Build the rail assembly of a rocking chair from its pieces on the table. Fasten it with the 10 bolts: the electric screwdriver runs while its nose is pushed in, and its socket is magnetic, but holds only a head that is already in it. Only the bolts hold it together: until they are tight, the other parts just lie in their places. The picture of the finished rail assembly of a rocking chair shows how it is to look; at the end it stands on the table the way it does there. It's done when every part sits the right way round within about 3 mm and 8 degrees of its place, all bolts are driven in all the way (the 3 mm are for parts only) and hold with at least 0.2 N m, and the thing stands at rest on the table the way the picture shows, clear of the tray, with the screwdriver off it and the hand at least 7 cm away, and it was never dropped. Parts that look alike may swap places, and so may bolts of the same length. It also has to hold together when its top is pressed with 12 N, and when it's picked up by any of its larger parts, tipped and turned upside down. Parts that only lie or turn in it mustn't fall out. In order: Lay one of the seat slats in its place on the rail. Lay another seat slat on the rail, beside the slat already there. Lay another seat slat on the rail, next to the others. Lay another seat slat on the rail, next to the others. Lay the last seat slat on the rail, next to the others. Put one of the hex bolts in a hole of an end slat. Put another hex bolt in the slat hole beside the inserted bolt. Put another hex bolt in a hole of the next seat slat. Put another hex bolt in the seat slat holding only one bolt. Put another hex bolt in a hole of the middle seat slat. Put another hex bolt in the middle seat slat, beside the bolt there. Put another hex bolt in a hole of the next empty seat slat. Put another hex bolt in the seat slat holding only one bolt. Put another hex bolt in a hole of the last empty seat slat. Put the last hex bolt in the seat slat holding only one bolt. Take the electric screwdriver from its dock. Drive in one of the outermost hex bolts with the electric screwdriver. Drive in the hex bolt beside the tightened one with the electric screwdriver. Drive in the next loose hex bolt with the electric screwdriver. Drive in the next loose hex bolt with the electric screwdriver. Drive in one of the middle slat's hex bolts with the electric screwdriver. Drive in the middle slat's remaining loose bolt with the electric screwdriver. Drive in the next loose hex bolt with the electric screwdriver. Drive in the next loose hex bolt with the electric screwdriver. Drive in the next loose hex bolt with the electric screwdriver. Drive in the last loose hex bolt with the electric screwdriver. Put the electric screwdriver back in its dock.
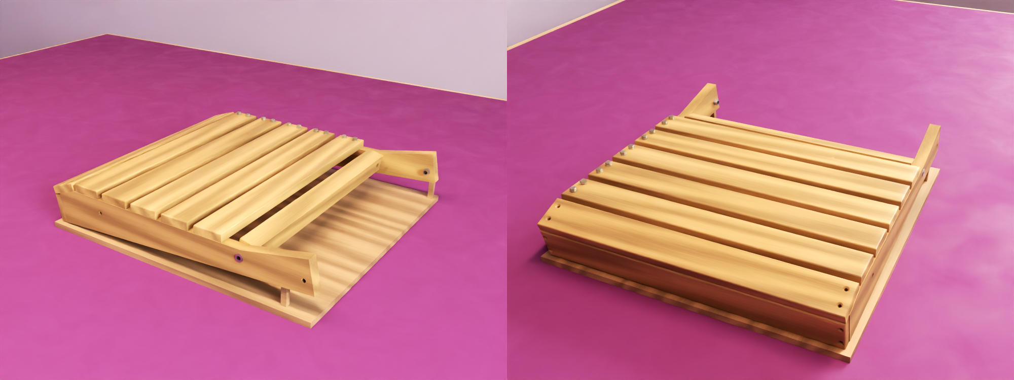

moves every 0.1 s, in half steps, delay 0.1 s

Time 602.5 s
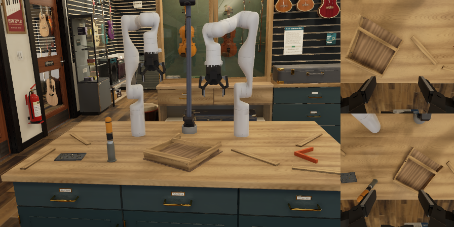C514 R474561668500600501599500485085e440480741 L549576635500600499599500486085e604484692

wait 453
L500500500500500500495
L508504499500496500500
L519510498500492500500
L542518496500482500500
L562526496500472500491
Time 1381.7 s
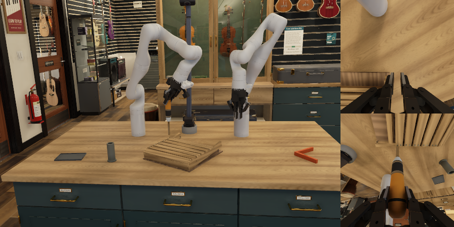C514 R490590677458584534438500422031e473495702 L586611664498600500578501438014e644490700

R504510498
R502508499
R501504502
R500504500
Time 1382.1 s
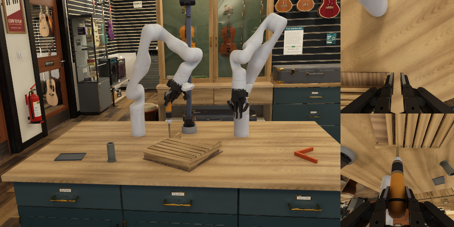C514 R490592677458584534438500422031e474495701 L586611664498600500578501438014e644490700

R502504499
hold
hold
hold
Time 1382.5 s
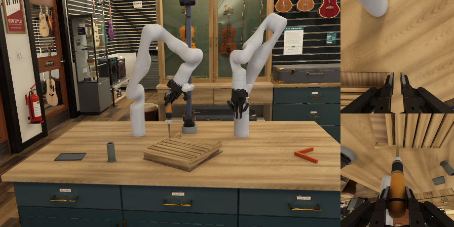C514 R491593677457584534438500422031e475496701 L586611664498600500578501438014e644490700

R500502500
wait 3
R500504500
hold
hold
R500504500
R500506500
hold
hold
R501506502
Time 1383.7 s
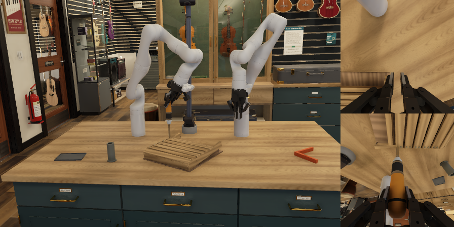C514 R490593677457584534438500422031e475496701 L586611664498600500578501438014e644490700

R501510502
R500512500
R500512500
R500512500
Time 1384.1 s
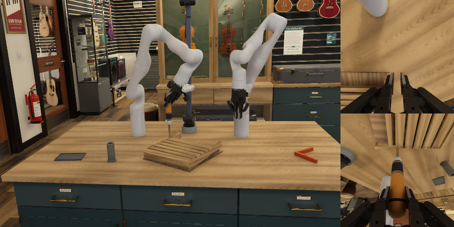C514 R491594677457584534438500422031e475496700 L586611664498600500578501438014e644490700

R500512500
hold
hold
hold
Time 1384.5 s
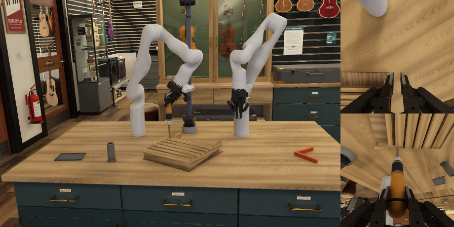C514 R491594677457584534438500422031e475496700 L586611664498600500578501438014e644490700

hold
hold
hold
hold
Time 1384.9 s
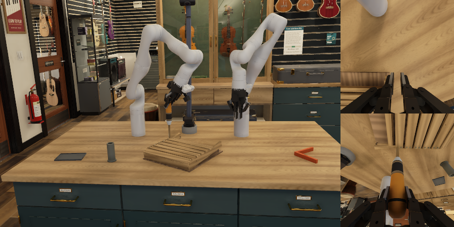C514 R491594677457584534438500422031e475496700 L586611664498600500578501438014e644490700

hold
hold
hold
hold
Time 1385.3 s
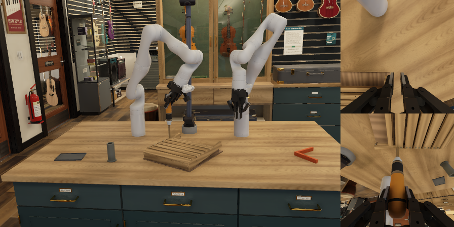C514 R491595677457584534438500422031e475496700 L586611664498600500578501438014e644490700

hold
hold
R500510500
hold
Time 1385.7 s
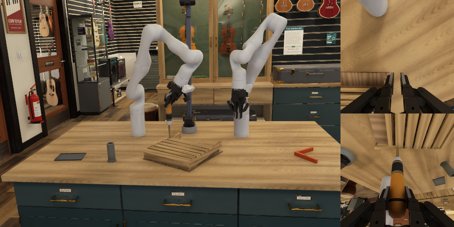C514 R491595677457584534438500422031e475496700 L586611664498600500578501438014e644490700

hold
R500510500
hold
hold
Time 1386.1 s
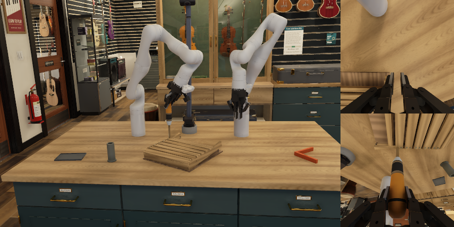C514 R491595677457584534438500422031e475496700 L586611664498600500578501438014e644490700

R498510501
hold
hold
R500512500
